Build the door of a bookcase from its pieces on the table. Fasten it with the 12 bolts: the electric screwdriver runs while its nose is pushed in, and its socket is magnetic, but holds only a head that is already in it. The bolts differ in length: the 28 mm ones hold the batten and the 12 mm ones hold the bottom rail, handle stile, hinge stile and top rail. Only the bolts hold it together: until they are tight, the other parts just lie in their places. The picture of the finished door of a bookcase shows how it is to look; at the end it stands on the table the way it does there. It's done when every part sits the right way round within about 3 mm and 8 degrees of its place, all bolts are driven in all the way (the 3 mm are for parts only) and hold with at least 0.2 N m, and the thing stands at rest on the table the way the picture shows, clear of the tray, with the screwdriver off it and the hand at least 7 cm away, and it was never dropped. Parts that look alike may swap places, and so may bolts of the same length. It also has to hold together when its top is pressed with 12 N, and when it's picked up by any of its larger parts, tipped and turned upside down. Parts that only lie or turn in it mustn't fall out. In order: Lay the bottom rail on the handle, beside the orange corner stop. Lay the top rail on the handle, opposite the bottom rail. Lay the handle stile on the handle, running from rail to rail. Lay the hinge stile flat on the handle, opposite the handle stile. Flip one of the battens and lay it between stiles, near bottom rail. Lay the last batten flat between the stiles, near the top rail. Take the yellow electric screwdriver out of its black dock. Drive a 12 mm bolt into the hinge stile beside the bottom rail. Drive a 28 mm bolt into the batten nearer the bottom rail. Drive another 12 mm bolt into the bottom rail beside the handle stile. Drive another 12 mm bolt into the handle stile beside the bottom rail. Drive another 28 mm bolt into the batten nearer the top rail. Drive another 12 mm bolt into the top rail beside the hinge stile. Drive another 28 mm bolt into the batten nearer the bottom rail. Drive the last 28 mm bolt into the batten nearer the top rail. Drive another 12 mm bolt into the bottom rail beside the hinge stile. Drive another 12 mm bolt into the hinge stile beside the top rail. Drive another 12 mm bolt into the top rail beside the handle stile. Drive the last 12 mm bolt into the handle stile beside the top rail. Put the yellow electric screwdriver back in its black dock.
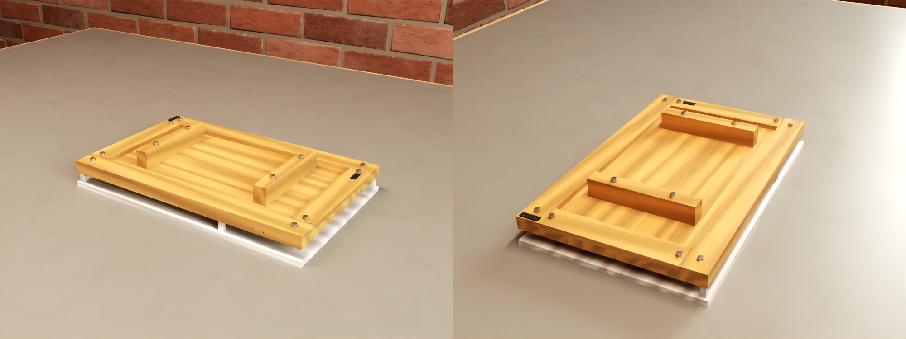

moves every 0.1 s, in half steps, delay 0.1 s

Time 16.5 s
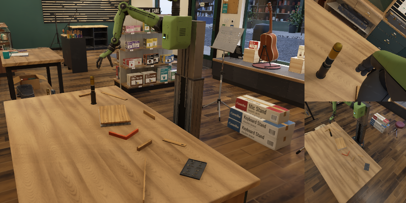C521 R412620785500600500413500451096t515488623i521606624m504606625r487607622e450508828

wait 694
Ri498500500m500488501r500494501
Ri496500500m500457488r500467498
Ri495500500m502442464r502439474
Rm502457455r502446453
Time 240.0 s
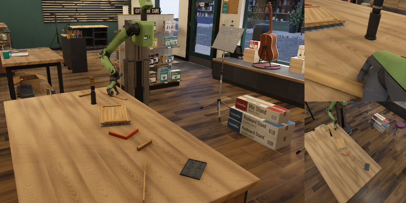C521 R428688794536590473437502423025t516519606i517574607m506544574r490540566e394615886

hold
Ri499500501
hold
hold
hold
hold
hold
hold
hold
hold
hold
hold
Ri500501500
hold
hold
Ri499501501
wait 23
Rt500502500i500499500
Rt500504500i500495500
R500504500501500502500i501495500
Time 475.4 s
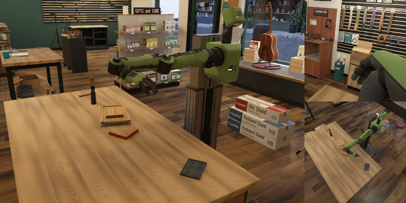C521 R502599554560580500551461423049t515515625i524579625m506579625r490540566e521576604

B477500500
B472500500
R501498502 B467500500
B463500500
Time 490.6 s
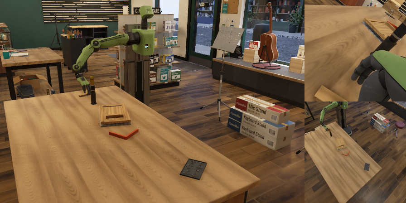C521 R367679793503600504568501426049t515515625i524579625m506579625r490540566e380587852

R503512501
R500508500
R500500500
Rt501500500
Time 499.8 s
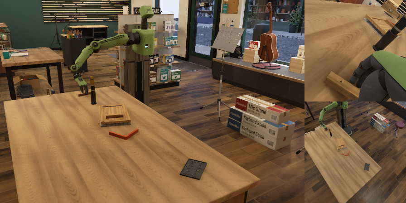C521 R360682801503600502567500426033t515523624i524571625m506571625r490540566e378591858

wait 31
Rt500505500i500496500m500495500
hold
Rt500505500i500496500m500495500
Rt500504500i500496500m500495500
Rt500504500i500496500m500495500
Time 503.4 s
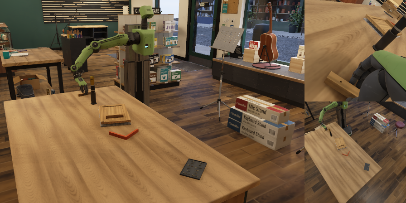C521 R360682801503600502567500426024t515528624i524567625m506566625r490540566e378591857

Rt499504500i500496500m500495500
Rt499504500i500495500m500495500
Rt500504500i500495500m500494500
Rt500499500i500495500m500499499
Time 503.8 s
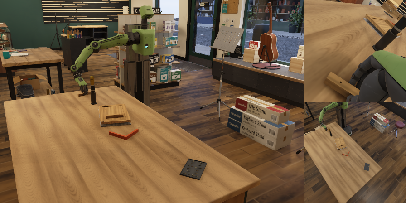C521 R360682801503600502567500426014t515532624i524562625m506561626r490540566e378591857

Rt500503499i500499500m500498499
Rt501509498i499498499m500496498r500500499
Rt501514496i499497498m500494498r500500497
Rt501514496i499495498m500493497
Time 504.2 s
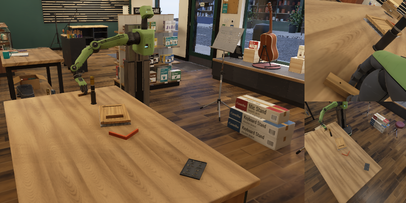C521 R360682801503600502567500426013t515532625i524560626m506560626r490540566e378591857

Rt501514496i499494498m499492497r500500497
Rt501513496r500500497
hold
Rr500500497
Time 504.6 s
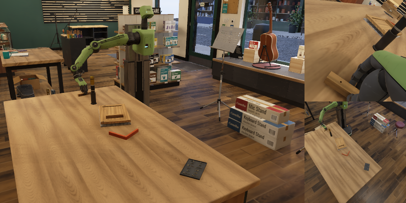C521 R360682801503600502567500426011t515533624i523560625m506559626r490540562e378591857

Rr500501497
hold
Rr500501498
Rt500513496r500501498
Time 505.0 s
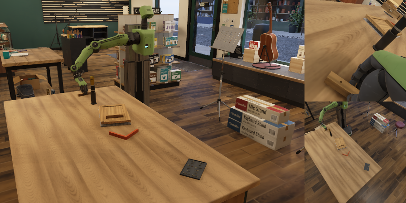C521 R360682801503600502567500426011t515533624i523560625m506559626r490541558e378591858

hold
Rr500501499
Rr500501499
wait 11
Rt500513496m500493497
hold
hold
hold
hold
hold
hold
hold
hold
hold
R500494500501498497500
R500490500
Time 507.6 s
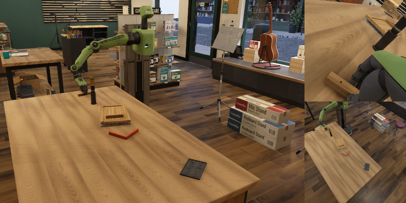C521 R360682801503600502567500426011t515533624i523560625m506559626r490543556e378591858

R500482500503498497500
R500476500504498494500
R500466500505496491500
R500464500505494491500
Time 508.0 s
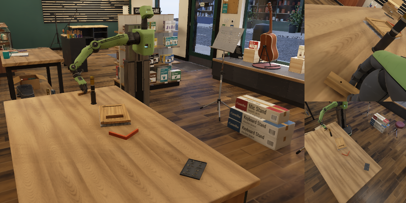C521 R360679801506600504568499427011t515533624i523560625m506559626r490543556e379590856

R502476499
hold
hold
R500498500
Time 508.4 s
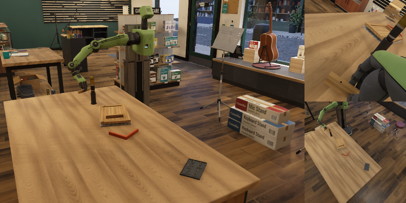C521 R360674801510599507570498429011t515533624i523560625m506559626r490543556e379590855

Rt499513496
R500498500
R500490500t500513496e501488502
R501474502e501472502
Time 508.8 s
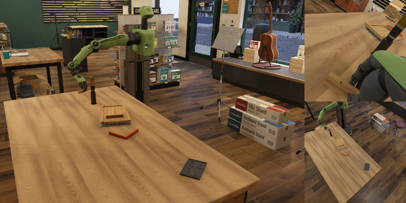C521 R360674801510599507570498429011t514533624i523560625m506559626r490543556e379590855

R501458502e501456502
R503448501e500448500
R503440501e500440500
R501436502e500434500
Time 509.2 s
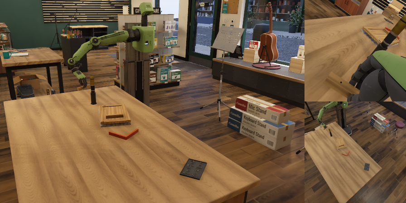C521 R360665801510599507570498429011t514533624i523560625m506559626r490543556e379582855

R501436502e499430503
R503442501e498430505
R505450502e499436507
R505464502e497448508
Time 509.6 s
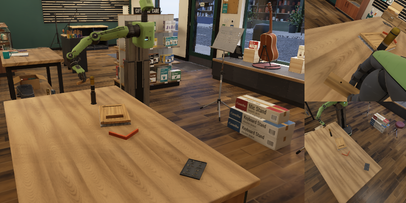C521 R360653801510599508571498429011t514533624i523560625m506559626r490543556e379571854

R503482503e497466508
hold
Rt501513496
hold
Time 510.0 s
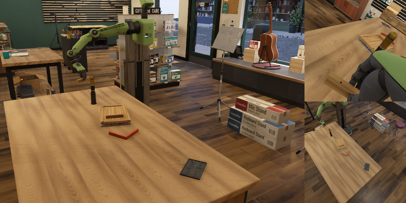C521 R360650801509599506570498429011t514533624i523560625m506559626r490543556e379564855

hold
hold
hold
R500492500
R500478500e500478500
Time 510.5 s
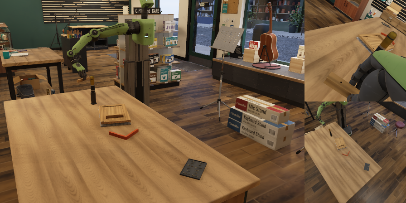C521 R360650801509599506570498429011t514533624i523560625m506559626r490543556e379565855

R500462500e500460500
R503448501e500446500
R503440503e501438502
R501436502e499432503
